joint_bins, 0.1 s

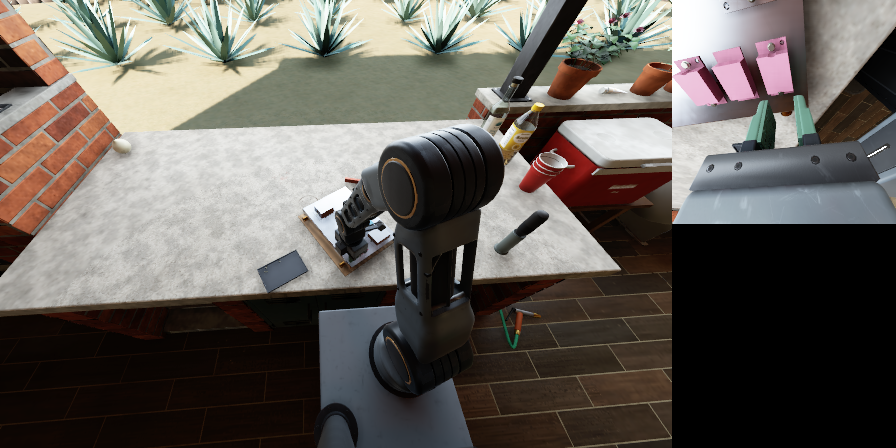R joints -18 19 136 -5 25 81, 361 90 69, 2 -3 -100, -85 -53 0, 26. Torso joints 458. Base. Head -4 54. Camera 13 162 716, 59 -4 -81, -7 -100 0

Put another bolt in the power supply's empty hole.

128 126 128 134 131 113 71 128 128 128 128 128 128
